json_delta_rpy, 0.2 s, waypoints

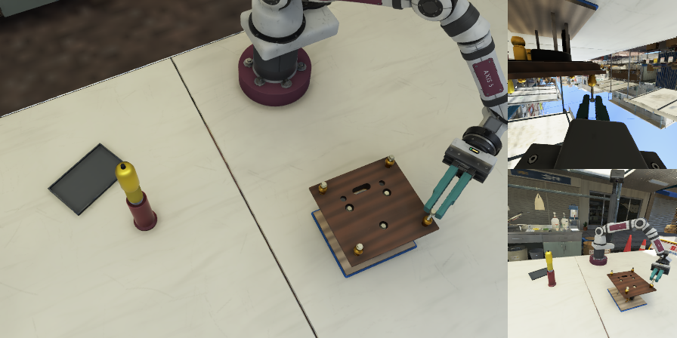R 493 64 155, 43 -90 -9, 90 42 11, 10. Camera 719 -395 1005, -45 21 -87, 43 90 0

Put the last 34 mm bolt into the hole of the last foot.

{"arm": {"position": {"x": -0.6, "y": 1.1, "z": -5.2}, "rotation": {"roll": -0.8, "pitch": -0.2, "yaw": 0.0}, "grip": 0.00}}
